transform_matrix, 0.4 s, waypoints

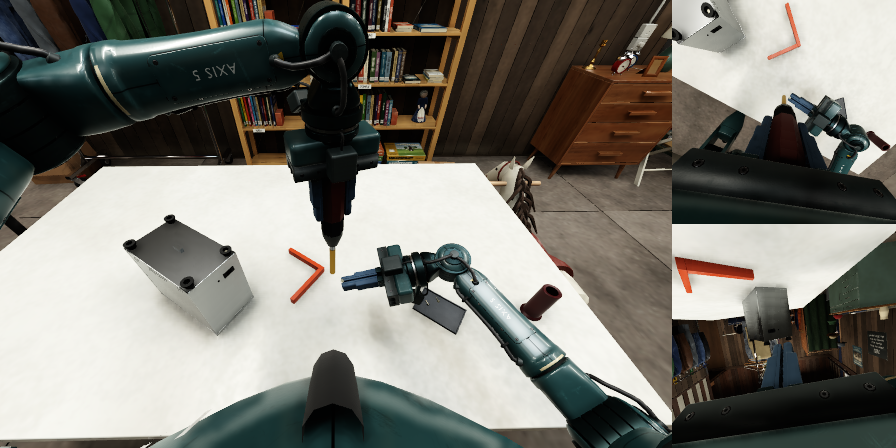R 419 -28 167, -4 96 -26, -99 -6 -8, 2. L 416 2 370, 0 1 -100, 33 -94 0, 34. Base. Camera 112 -1 624, 73 -1 -69, -1 -100 0
right matrix: 0.097 -0.995 -0.038 0.419 -0.259 -0.062 0.964 -0.028 -0.961 -0.084 -0.264 0.167; gripper: 0.002
left matrix: 0.944 0.330 0.004 0.416 0.330 -0.944 0.006 0.002 0.006 -0.004 -1.000 0.370; gripper: 0.034
base: 0.000 0.000 0.000

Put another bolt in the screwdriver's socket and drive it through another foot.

right matrix: -0.002 -1.000 -0.004 0.418 -0.162 -0.003 0.987 -0.008 -0.987 0.003 -0.162 0.179; gripper: 0.000
left matrix: 0.944 0.330 0.001 0.416 0.330 -0.944 0.007 0.003 0.004 -0.006 -1.000 0.372; gripper: 0.000
